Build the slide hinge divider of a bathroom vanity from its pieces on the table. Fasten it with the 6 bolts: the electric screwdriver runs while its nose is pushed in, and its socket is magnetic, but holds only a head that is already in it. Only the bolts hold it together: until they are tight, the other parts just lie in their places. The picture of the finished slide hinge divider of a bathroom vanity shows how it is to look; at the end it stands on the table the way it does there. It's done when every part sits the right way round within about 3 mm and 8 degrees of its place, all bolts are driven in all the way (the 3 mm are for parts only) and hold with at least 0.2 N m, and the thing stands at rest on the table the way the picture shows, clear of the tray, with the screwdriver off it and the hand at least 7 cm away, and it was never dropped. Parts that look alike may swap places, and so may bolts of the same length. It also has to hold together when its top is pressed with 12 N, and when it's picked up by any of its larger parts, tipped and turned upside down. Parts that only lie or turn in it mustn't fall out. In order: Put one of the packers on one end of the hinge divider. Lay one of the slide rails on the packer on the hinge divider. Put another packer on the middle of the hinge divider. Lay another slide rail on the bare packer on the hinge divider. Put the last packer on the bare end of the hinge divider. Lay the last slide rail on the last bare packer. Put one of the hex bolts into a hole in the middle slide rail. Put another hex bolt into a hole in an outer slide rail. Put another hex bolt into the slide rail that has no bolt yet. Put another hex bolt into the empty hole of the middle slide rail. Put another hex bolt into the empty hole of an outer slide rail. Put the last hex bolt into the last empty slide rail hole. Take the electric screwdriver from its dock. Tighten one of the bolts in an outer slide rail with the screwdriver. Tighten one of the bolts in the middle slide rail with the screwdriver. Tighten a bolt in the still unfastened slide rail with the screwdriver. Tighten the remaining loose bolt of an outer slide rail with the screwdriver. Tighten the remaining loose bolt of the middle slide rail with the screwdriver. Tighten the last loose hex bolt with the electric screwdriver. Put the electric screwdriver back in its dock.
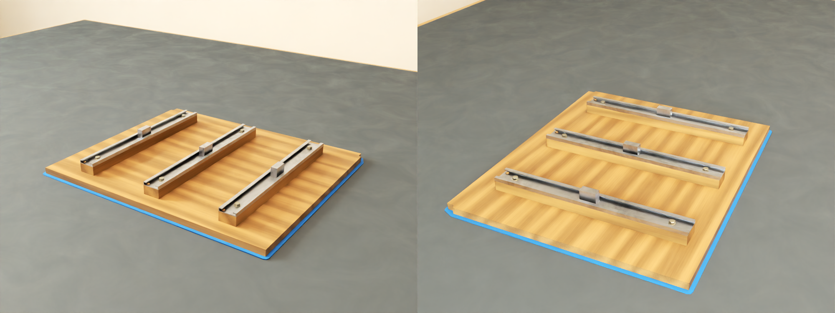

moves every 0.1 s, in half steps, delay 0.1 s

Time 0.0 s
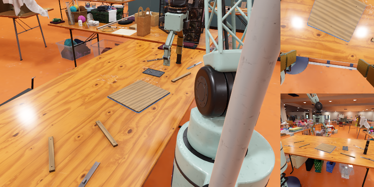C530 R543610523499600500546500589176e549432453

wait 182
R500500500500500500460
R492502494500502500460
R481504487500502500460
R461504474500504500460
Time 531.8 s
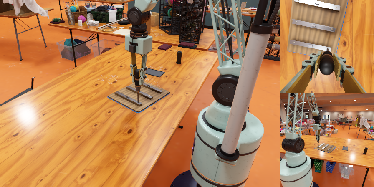C530 R495639522499600501578501437035e556460485

R502508499
hold
hold
hold
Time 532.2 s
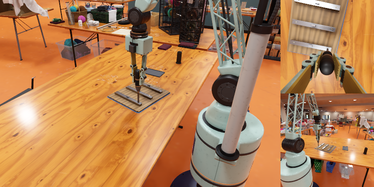C530 R496639522499600501578501437035e556460485

R501508502
hold
hold
R502508499
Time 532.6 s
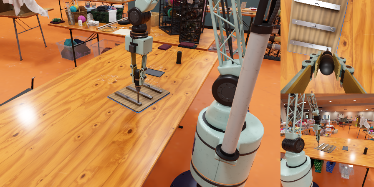C530 R496639522499600501578501437035e556460485

hold
hold
hold
hold
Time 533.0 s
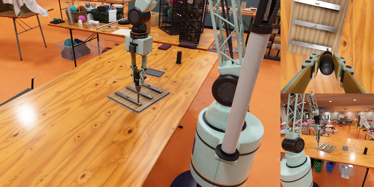C530 R496639522499600501578501437035e556460485

hold
hold
hold
hold
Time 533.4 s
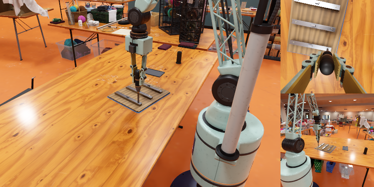C530 R496639522499600501578501437035e556460485

R501508502
hold
hold
R502508499
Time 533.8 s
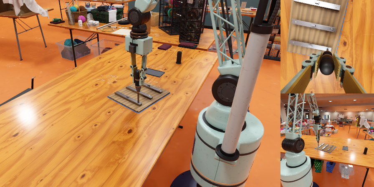C530 R496640522499600500578501437035e555460486

hold
hold
hold
hold
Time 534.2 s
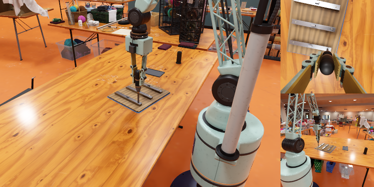C530 R496640522499600501578501437035e555460486

hold
hold
hold
hold
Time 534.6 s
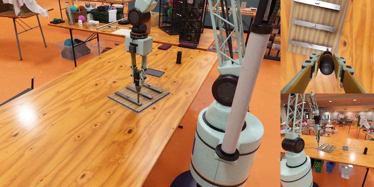C530 R496640522499600501578501438035e555460486

hold
hold
hold
hold
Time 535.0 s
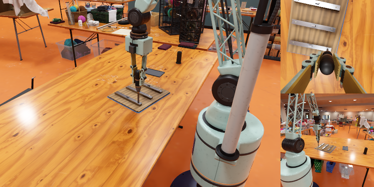C530 R496640522499600501578501437035e555460486

hold
R500508500
hold
hold
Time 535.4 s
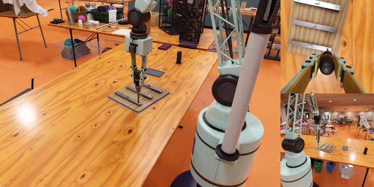C530 R496640522499600501578501437035e555460486

hold
hold
hold
hold
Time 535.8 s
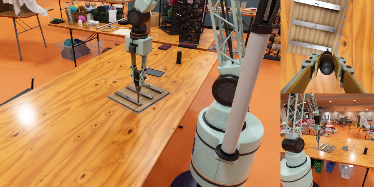C530 R496640522500600501578501437035e555460486

hold
hold
hold
hold
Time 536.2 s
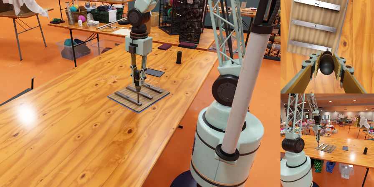C530 R496640522500600501578501437035e555460486

hold
hold
hold
R502506499
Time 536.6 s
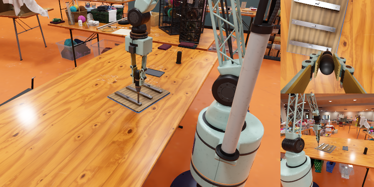C530 R496640522500600501578501437035e555460486

R502504499
R502500499
R500494500
R500486500
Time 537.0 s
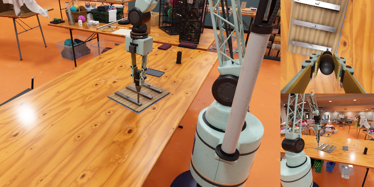C530 R496639522499600501578501437035e556460485

R500476500
R505462503
R515464514
R528472529
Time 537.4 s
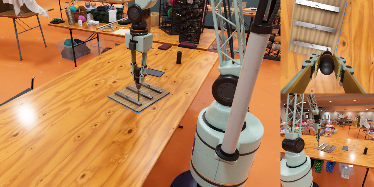C530 R496633522500600502578501437035e562458482

R542484548
R553494563
R555500563
R549502552
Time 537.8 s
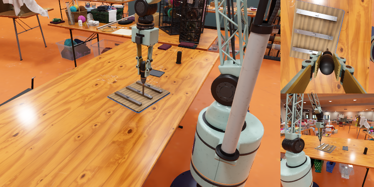C530 R506631534498600499578501438035e567458486

R533504534
R518506518
R506506506
R501506502
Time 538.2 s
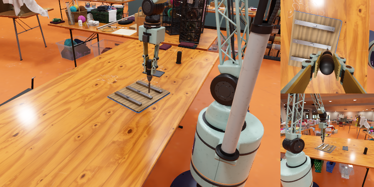C530 R513632540499600501578501437035e568458488

hold
R500502500
hold
hold
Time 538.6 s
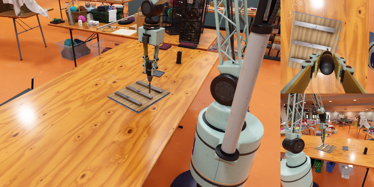C530 R512633540500600501578501437035e567458488

hold
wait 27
R500500500
R500502500
R500504500
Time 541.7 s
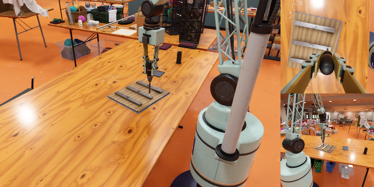C530 R512634540500600501578501437035e567458489

R500506500
R500506500
R500504500
R500504500
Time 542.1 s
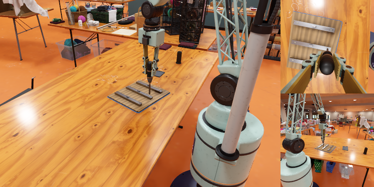C530 R512635540500600501578501437035e566459490

R500504500
R500504500
R500504500
R500504500
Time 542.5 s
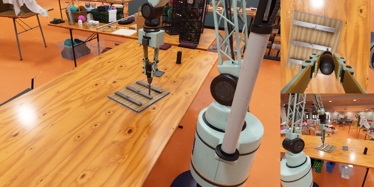C530 R512636540500600501578501437035e565459491

R500504500
R500504500
R500502500
R502504499
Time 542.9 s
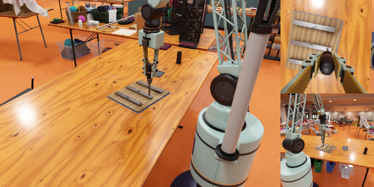C530 R512637540499600501578501437035e564459491

hold
R500504500
hold
R501506502
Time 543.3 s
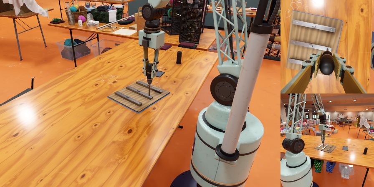C530 R512638540499600502578502437035e564459491

hold
R500506500
hold
hold
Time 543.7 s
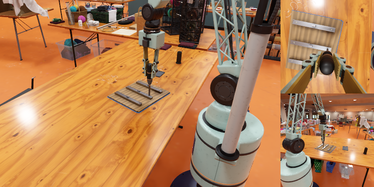C530 R512638540499600501578501437035e564459492

hold
R500506500
hold
R501506502
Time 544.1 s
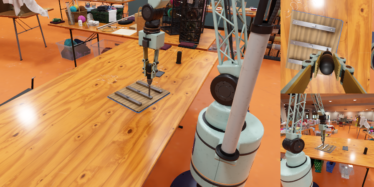C530 R512638540499600502578501437035e564459492

hold
R502506499
R500506500
R500506500
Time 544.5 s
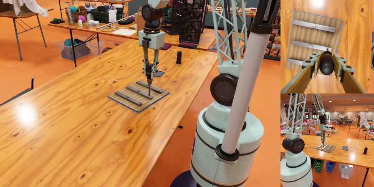C530 R512638540499600501578501437035e564459492

hold
R500506500
hold
hold
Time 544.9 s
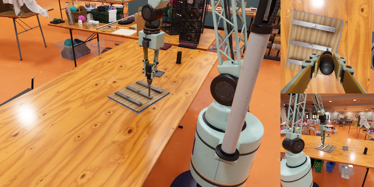C530 R512639540499600501578501437035e564460492

R502506499
hold
R500506500
hold
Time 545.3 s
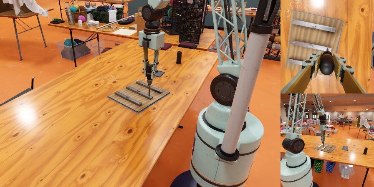C530 R512639540499600502578502437035e564459492

R500508500
hold
hold
hold
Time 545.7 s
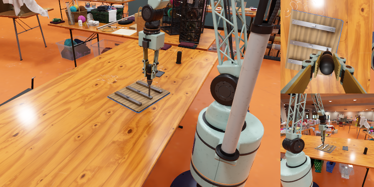C530 R512639540499600501578501437035e563460492

hold
hold
hold
R502508501
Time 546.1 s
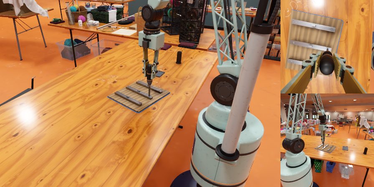C530 R512639540499600501578501437035e563460492

hold
R500506500
hold
hold
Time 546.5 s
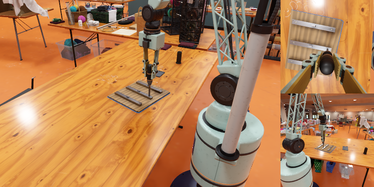C530 R512639540499600501578501437035e563460493

hold
R502508501
hold
R500506500
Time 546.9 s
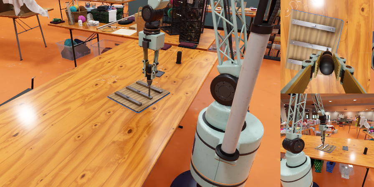C530 R512639540499600501578501437035e563460493

hold
hold
hold
R502508501
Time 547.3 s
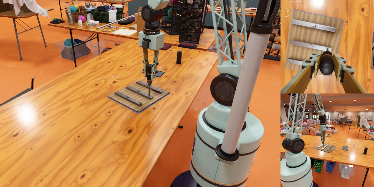C530 R512639540499600501578501438035e563460493

hold
hold
hold
hold
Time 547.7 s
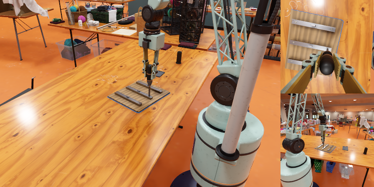C530 R512640540499600501578501437035e563460493

hold
R502508499
hold
hold
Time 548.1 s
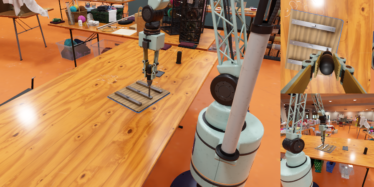C530 R512640540499600501578502437035e563460493

hold
hold
hold
R500508500
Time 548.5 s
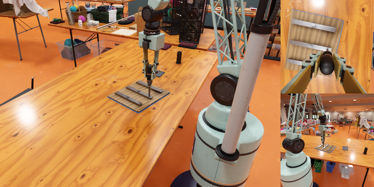C530 R512640540499600501579502438035e563460493

hold
hold
hold
hold
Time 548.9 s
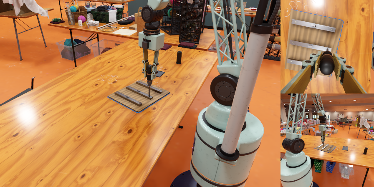C530 R512640540499600501578501438035e563460493

hold
hold
hold
hold
